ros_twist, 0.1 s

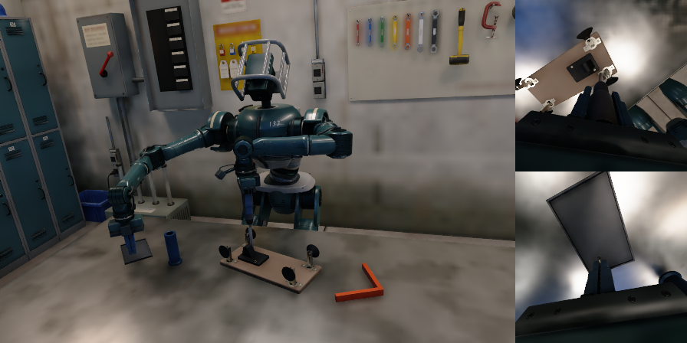R 589 -342 34, 2 2 -100, -59 81 0, 2. L 463 63 168, 2 -3 -100, -86 -51 -1, 35. Base. Camera 1493 541 677, -87 -36 -32, -35 93 -10

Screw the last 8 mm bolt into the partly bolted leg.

right_twist: {linear: {x: -0.059, y: 0.088, z: 0.026}, angular: {x: 0.17, y: -0.21, z: 1.47}}
right_gripper: {position: 0.000}
left_twist: {linear: {x: 0.000, y: 0.002, z: -0.013}, angular: {x: 0.00, y: 0.00, z: 0.00}}
left_gripper: {position: 0.000}
cmd_vel: {linear: {x: 0.000, y: 0.000}, angular: {z: 0.00}}
